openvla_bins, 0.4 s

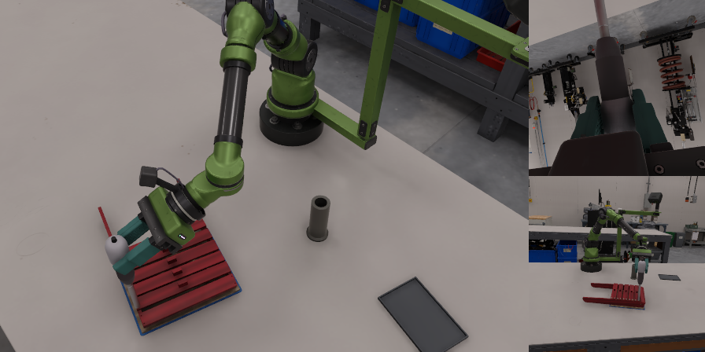R -235 130 844, -79 62 6, 46 65 -61, 35. Camera 910, 0 -68 -73

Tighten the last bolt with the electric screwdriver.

127 132 132 128 128 128 3
